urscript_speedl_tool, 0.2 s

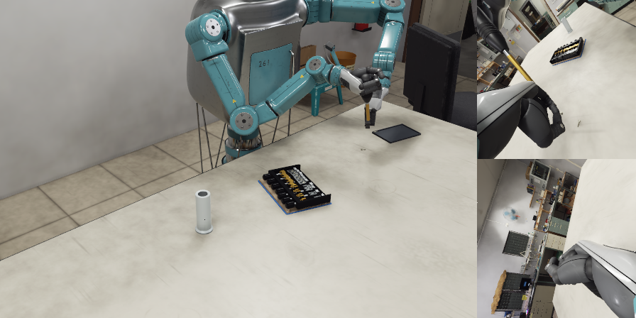R 431 506 1423, 95 -28 -13, -1 42 -91, 0, tips 36 63 103, 20 34 72, 6 34 71. L 438 739 1570, 0 100 0, 32 0 95, 0, tips 18 -41 105, 19 -53 107, 6 -45 63. Base. Camera 823, 0 48 88, 100 0 0

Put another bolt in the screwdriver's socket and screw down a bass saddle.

speedl(in_tool([0.000, 0.000, 0.000, 0.00, 0.00, 0.00]), a=5) # right
rq_move(255) # right
set_thumb([0.000, 0.000, 0.000]) # right
set_index([0.000, 0.000, 0.000]) # right
set_middle([0.000, 0.000, 0.000]) # right
speedl(in_tool([0.001, -0.039, -0.009, 0.05, 0.15, -0.64]), a=5) # left
rq_move(255) # left
set_thumb([0.000, 0.000, 0.000]) # left
set_index([0.000, 0.000, 0.000]) # left
set_middle([0.000, 0.000, 0.000]) # left
set_base([0.000, 0.000, 0.00])
